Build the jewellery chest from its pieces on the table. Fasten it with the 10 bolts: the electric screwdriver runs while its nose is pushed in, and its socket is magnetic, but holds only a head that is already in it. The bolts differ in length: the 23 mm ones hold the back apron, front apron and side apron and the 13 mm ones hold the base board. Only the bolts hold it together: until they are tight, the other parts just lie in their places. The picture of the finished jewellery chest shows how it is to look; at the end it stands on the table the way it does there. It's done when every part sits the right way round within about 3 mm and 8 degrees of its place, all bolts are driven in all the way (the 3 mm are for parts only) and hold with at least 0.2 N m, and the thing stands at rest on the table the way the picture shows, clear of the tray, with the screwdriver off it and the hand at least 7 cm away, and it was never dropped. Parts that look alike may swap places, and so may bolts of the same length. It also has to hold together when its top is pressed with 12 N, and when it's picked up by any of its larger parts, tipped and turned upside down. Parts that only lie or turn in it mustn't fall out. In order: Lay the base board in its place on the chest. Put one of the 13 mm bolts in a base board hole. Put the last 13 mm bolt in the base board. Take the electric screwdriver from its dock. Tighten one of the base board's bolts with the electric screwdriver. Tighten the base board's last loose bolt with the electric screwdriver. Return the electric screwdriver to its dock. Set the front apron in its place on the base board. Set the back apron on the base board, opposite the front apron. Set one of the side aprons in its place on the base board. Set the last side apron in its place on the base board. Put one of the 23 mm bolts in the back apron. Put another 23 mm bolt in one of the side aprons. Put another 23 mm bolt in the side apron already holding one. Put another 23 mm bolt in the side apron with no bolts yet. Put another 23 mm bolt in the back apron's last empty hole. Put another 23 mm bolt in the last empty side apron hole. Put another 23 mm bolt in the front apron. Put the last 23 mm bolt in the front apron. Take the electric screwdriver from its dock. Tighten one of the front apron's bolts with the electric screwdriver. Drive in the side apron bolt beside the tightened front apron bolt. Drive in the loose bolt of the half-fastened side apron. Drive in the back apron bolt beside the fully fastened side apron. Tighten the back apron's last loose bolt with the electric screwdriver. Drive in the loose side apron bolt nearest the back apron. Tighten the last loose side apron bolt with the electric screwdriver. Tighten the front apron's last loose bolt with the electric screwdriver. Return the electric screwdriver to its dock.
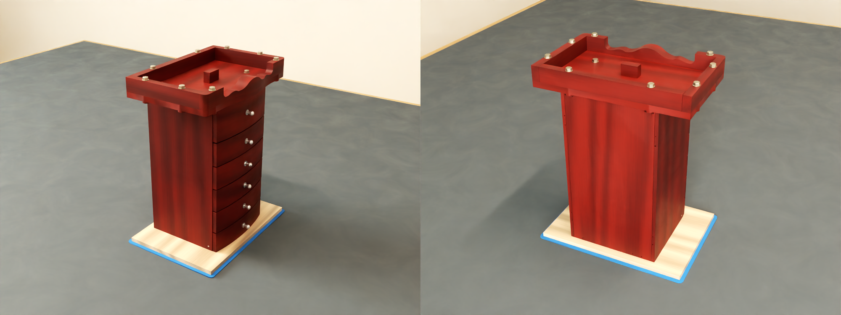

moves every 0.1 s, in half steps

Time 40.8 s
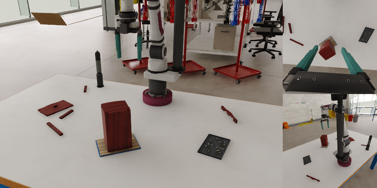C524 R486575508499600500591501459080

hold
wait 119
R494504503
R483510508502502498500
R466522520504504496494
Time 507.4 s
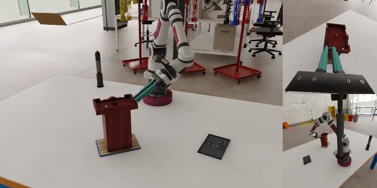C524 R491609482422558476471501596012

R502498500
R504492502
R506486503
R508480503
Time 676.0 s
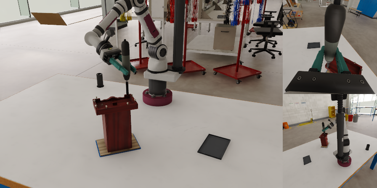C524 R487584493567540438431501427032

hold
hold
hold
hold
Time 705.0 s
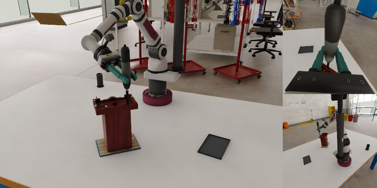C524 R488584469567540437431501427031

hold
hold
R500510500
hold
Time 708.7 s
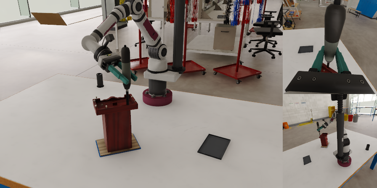C524 R488584469567540437431500427031

R500492498
R500486498
R494480497
R479472494
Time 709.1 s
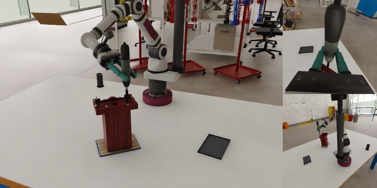C524 R487581469567541438432501427031

R459476489
R438484483
R426492480
R430500480
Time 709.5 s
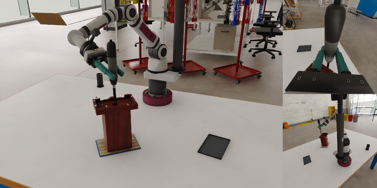C524 R477578466567541438432501427031

R443504484
R467506488
R485508494
R494504497
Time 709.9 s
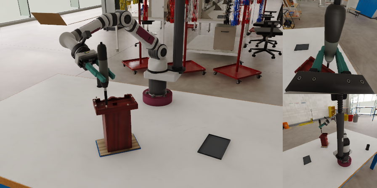C524 R469580463567540438432501427031

hold
hold
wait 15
R500502500
R498508500
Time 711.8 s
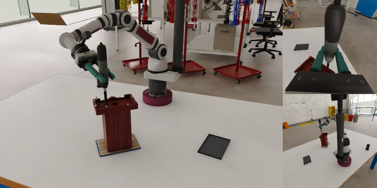C524 R468580463567541438431501427031

R498512500
R500512502
R500514502
R500512500
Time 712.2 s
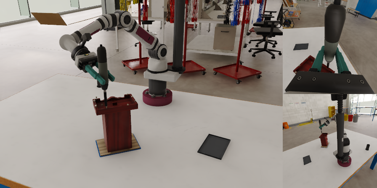C524 R468582463567540437431501427031

R500510500
R500510500
R500510500
hold
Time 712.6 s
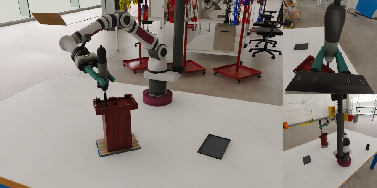C524 R468583463567540437431501427031

R500510500
R500510500
hold
R500512500
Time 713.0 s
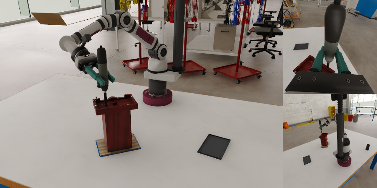C524 R468583463567540437431501427031

hold
hold
R500512500
hold
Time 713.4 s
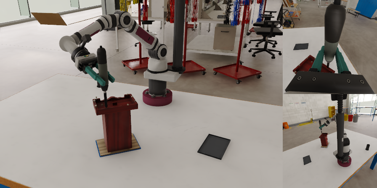C524 R468583463567540437431501427031

R500512500
hold
hold
R500514500
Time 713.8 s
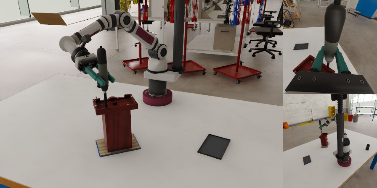C524 R468583463567540437431501427031

hold
R500512500
hold
hold
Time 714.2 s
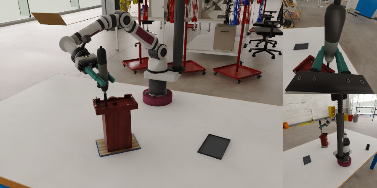C524 R468583463567540437431501427031

hold
R500512498
hold
R500512500
